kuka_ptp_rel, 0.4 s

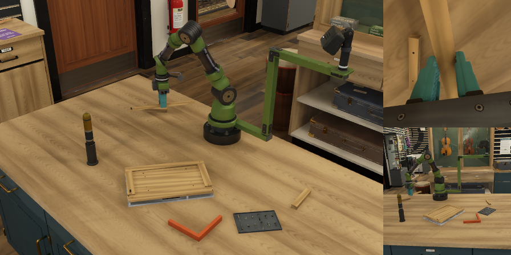R joints 21 26 -64 126 18 54 -90, 76 -313 77, 0 0 -100, 50 87 0, 25. Camera 1329 1145 1051, -61 -61 -50, -71 70 0

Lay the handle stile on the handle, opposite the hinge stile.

PTP_REL {A1 -14.33, A2 -8.01, A3 -3.65, A4 6.00, A5 -7.00, A6 -3.70, A7 -0.38}
GRIP(1.1)
